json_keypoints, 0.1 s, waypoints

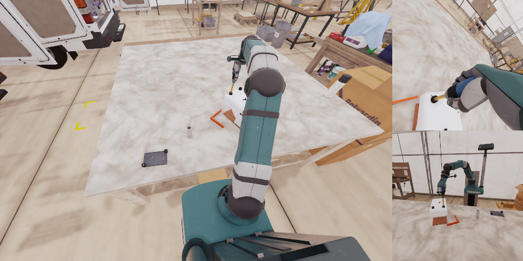R 725 -213 326, -9 -2 -100, 96 -26 -8, 28, tips 16 26 124, 24 70 125, 7 69 125. Base. Camera 13 161 788, 59 -10 -80, -17 -99 0
{"arm": {"points": [735.1, -210.1, 445.7, 701.6, -206.6, 328.1, 747.7, -218.9, 324.3], "thumb": [15.9, 26.5, 124.0], "index": [24.1, 69.7, 125.0], "middle": [6.8, 68.9, 124.9]}, "base": [0.0, 0.0, 0.000]}

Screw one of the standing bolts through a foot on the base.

{"arm": {"points": [735.3, -209.8, 442.6, 708.7, -208.4, 324.4, 740.7, -216.7, 321.8], "thumb": [17.5, 54.4, 114.6], "index": [21.8, 57.1, 122.0], "middle": [6.0, 55.1, 119.8]}, "base": [0.1, 0.0, -0.001]}
